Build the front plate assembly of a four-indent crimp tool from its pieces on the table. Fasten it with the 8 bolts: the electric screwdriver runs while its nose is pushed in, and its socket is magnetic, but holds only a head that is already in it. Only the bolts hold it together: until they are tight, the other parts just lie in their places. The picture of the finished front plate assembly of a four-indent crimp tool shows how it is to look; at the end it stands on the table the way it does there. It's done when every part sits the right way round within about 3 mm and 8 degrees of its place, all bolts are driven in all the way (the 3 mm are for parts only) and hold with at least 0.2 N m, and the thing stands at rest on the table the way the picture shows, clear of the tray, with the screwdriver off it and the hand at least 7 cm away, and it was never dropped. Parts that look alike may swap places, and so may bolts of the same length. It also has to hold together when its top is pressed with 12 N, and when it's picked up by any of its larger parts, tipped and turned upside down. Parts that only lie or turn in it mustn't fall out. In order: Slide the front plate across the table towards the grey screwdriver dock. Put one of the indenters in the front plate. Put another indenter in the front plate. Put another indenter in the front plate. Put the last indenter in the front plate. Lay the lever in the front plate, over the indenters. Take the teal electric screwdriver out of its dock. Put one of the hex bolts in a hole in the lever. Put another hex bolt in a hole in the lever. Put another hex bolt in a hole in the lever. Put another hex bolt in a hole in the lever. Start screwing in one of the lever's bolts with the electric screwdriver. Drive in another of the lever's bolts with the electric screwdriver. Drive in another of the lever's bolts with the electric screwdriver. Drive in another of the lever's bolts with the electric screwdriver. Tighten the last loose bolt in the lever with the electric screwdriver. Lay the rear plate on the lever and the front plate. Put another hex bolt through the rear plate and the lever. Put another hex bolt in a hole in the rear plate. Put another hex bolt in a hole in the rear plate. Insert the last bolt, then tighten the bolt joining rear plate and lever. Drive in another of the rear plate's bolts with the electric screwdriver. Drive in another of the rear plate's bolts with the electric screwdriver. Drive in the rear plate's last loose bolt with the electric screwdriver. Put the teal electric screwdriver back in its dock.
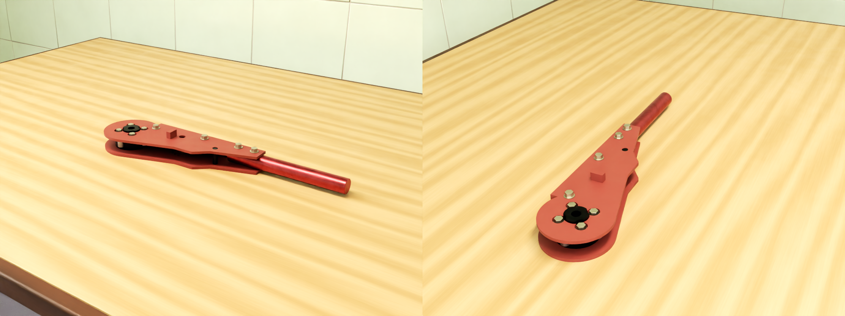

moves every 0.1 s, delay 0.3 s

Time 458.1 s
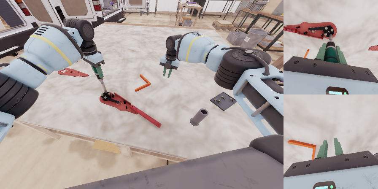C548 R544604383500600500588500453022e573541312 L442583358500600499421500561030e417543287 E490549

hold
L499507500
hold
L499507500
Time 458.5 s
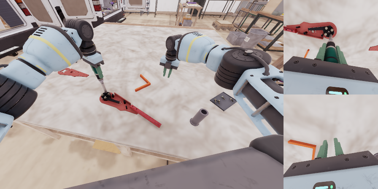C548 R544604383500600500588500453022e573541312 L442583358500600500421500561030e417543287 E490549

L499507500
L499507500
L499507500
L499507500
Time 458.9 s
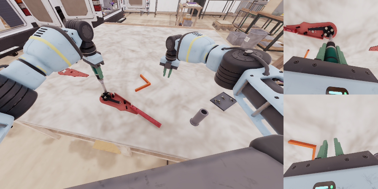C548 R544604383500600500588500453022e573541312 L442584358500600500421500561030e417544287 E490549

L499507500
L499508500
hold
hold
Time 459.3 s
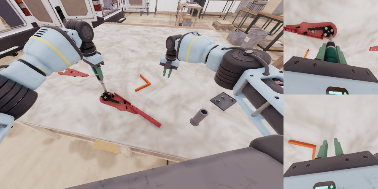C548 R544604383500600500588500453022e573541312 L442584358500600500421501561030e417544287 E490549

hold
hold
hold
hold
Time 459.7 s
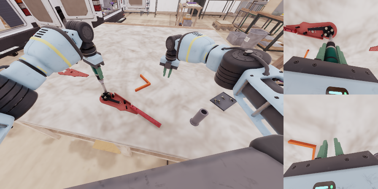C548 R544604383500600500588500453022e573541312 L442584358500600500421500561030e417544287 E490549

hold
hold
Le522542503
hold
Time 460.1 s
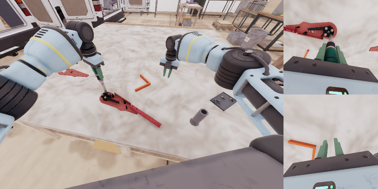C548 R544604383500600500588500453022e573541312 L442585358500600500420501561030e417544287 E490549

hold
hold
hold
hold
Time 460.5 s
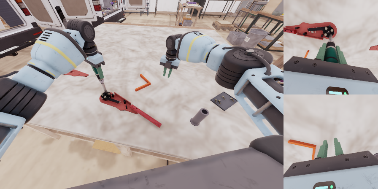C548 R544603382500600500588500453022e574540312 L442583358499600500421499562030e421550287 E490549

hold
hold
hold
hold
hold
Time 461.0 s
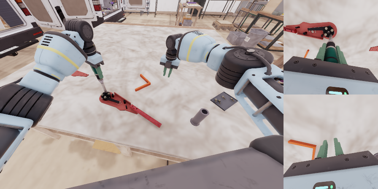C548 R544603383500600500588500453022e574540312 L442584357500600500421501561030e422553287 E490549

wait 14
L500505500
L499497500
L498488500
L495485496499500501500e496490500
L492484491498500503500
L492493489e488497497
L493501490498500501500
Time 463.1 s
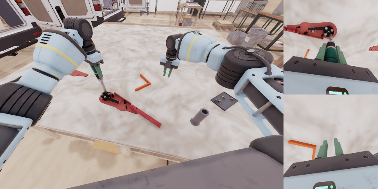C548 R544603382500600500588500453022e574540311 L442582357501600499421501561030e422552287 E490549

L495503494e491500497
hold
hold
hold
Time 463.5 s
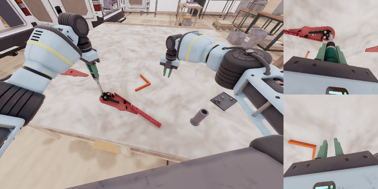C548 R544603383500600500588500453022e573541312 L438579353498600497421500561030e417551286 E490549

hold
hold
hold
hold
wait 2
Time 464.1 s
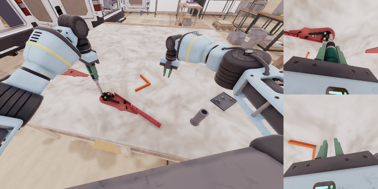C548 R544604383500600500588500453022e573541312 L438580353498600496421500561030e417551286 E490549

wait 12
L500500499
L501502499
L501505499
L500506499
L500507499
hold
L499506500
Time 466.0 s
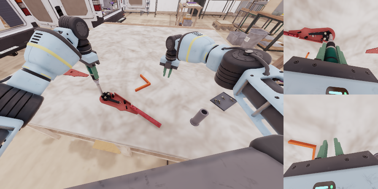C548 R544604383500600500588500453022e573541312 L438581353498600496421500561030e417552286 E490549

L498506500499500501500
L498506500
hold
L499506500
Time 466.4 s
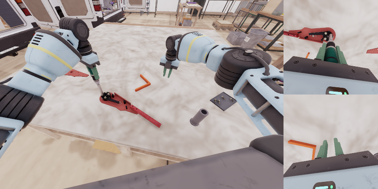C548 R544604383500600500588500453022e573541312 L438582353499600497421501561030e416552286 E490549

L498504499501500499500
L498505498
L497506497501500499500
L497506497501500499500
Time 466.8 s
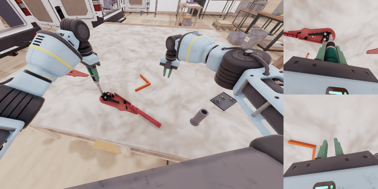C548 R544604383500600500588500453022e573541312 L438582353498600496421500561030e416553286 E490549

L497506497501500499500
L498506498501500499500
L498506499
L499506500
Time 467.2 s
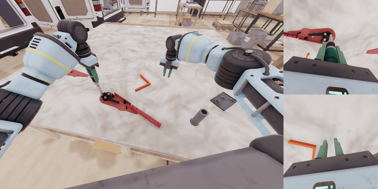C548 R544604383500600500588500453022e573541312 L437583352500600499421500561030e413556284 E490549

L499507500
hold
hold
L499507500
